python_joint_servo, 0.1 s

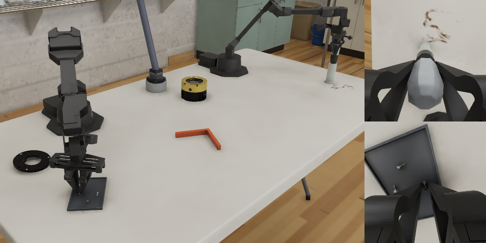R joints -29 29 90 0 61 -155, 461 -695 15, 0 0 -100, -81 -59 0, 10. L joints -29 36 49 0 95 -14, 520 720 152, 0 -1 -100, 25 -97 1, 33. Camera 1310 -1138 703, -63 63 -45, 70 71 2
right.servo_j([-0.512, 0.501, 1.569, 0.003, 1.071, -2.714])
right.gripper.move(0.010)
left.servo_j([-0.499, 0.636, 0.862, 0.005, 1.652, -0.245])
left.gripper.move(0.033)

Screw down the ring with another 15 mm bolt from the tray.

right.servo_j([-0.513, 0.501, 1.569, 0.001, 1.072, -2.713])
right.gripper.move(0.000)
left.gripper.move(0.029)
